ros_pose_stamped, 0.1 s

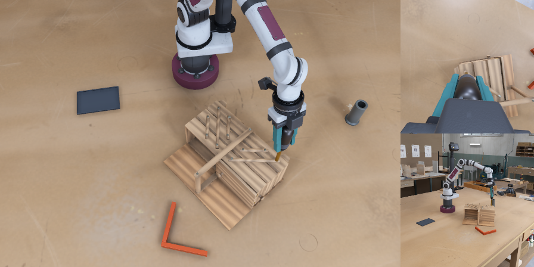R 456 180 238, 20 8 -98, 36 -93 -1, 33. Camera 879 -82 1090, -49 5 -87, 13 99 -1
pose: {position: {x: 0.4558, y: 0.1795, z: 0.2378}, orientation: {x: -0.978, y: -0.179, z: -0.104, w: 0.024}}
gripper: {position: 0.0326}

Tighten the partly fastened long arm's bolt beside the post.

pose: {position: {x: 0.4561, y: 0.1770, z: 0.2572}, orientation: {x: -0.978, y: -0.179, z: -0.102, w: 0.025}}
gripper: {position: 0.0000}
